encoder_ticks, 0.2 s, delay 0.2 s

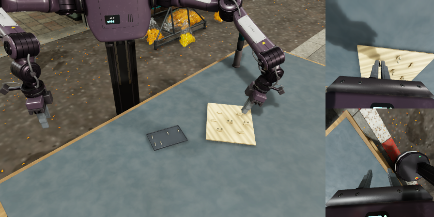R joints 113 54 -122 94 -76 12 37, 504 -330 156, 0 0 -100, -100 0 0, 44. L joints 88 51 -123 46 -69 41 -24, 503 479 38, -8 -32 -94, 94 -34 4, 6. Torso joints 696. Base. Camera 1271 -79 772, -75 18 -64, 24 97 -1
3337,2666,659,3115,1183,2189,2473,44,3051,2633,645,2567,1266,2518,1778,6,696,0,0,2048

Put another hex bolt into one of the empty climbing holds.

3336,2665,659,3114,1183,2189,2473,44,3034,2624,644,2551,1278,2525,1779,0,696,0,0,2048
